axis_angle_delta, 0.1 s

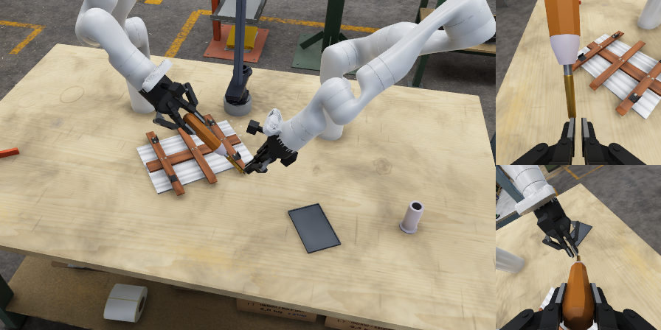R 428 -14 282, 2 67 -74, 88 -36 -30, 30. L 424 141 156, 1 -62 -78, -100 5 -6, 8. Camera 1254 307 1014, -69 -15 -71, -21 98 0

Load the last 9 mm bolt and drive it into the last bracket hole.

right position: -2.3 0.6 2.4; rotation: -0.85 -0.26 0.45 6.7; gripper: 0.0
left position: -1.2 -4.1 -0.6; rotation: 0.03 0.24 -0.97 6.7; gripper: 0.9
